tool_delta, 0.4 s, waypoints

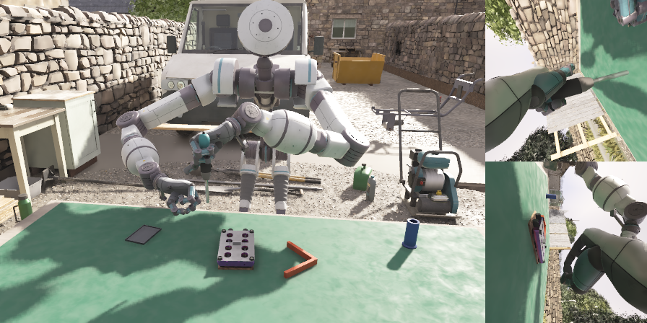R -194 576 1132, 18 39 -90, 93 -36 4, 0, tips 25 49 133, 28 65 136, 9 55 82. L -116 362 1009, -5 37 -93, 100 1 -6, 0, tips 85 -118 97, 30 -39 89, 7 -40 73. Base. Camera 689, 0 33 95, 100 0 0

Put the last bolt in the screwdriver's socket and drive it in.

R501536517478489476500t501503498i501497498m500499500 L514494490491502495500t498500500i501500493m500495498 B500500500
